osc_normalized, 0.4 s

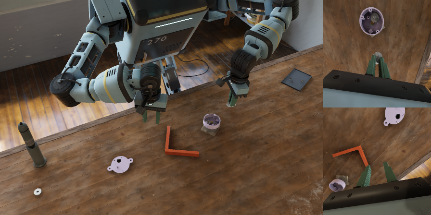R 448 -235 890, -1 0 -100, -57 -82 0, 36. L 484 112 867, -1 -2 -100, -97 26 0, 10. Base. Camera 1136 -538 1727, -62 31 -72, 44 90 1

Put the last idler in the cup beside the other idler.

[0.000, 0.000, 0.000, 0.000, 0.000, 0.000, 0.34, -0.001, -0.285, -0.004, -0.003, 0.015, 0.440, 0.99, 0.000, 0.000, 0.000]
